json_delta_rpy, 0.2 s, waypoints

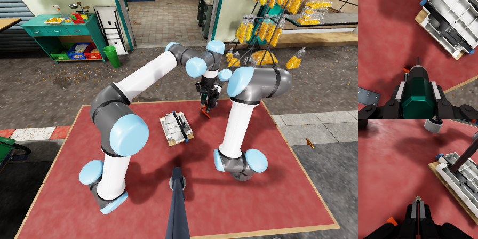R 497 -275 106, -72 40 -56, 28 91 30, 1. L 441 -197 319, -3 0 -100, 50 87 -1, 33. Camera -89 -5 852, 56 -4 -83, -6 -100 0

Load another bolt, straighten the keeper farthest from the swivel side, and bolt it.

{"right": {"position": {"x": 0.8, "y": 18.4, "z": 1.7}, "rotation": {"roll": -5.2, "pitch": 6.1, "yaw": -5.3}, "grip": 0.00}, "left": {"position": {"x": -0.1, "y": 0.0, "z": 1.0}, "rotation": {"roll": 0.0, "pitch": -0.1, "yaw": 0.0}, "grip": 0.00}}
